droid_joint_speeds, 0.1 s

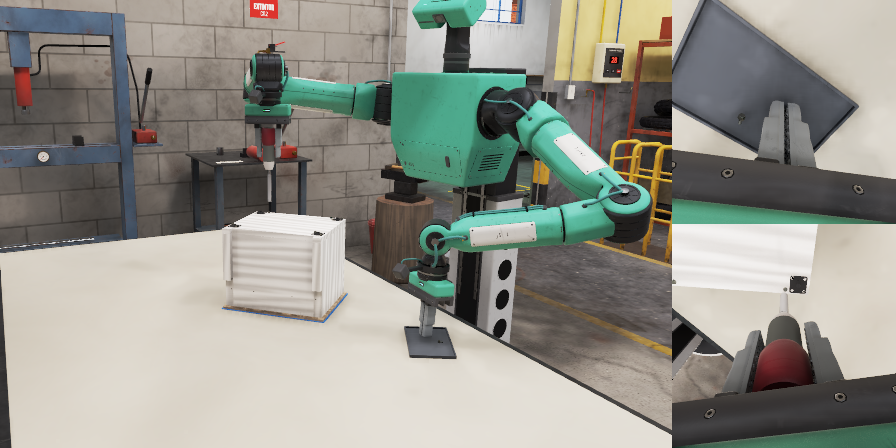R joints 97 37 -84 102 -82 98 15, 569 -147 361, -1 1 -100, 77 -64 -1, 36. L joints 33 62 -60 114 56 -77 36, 462 335 20, 7 -1 -100, -23 -97 -1, 2. Torso joints 668. Base. Camera 1371 1210 559, -58 -78 -24, -80 60 2

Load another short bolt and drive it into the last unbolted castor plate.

[0.00, 0.00, 0.00, 0.00, 0.00, 0.00, 0.00, 0.76, 0.05, 0.04, 0.05, 0.09, 0.07, -0.09, 0.02, 1.00, 0.000, 0.000, 0.000, 0.00]
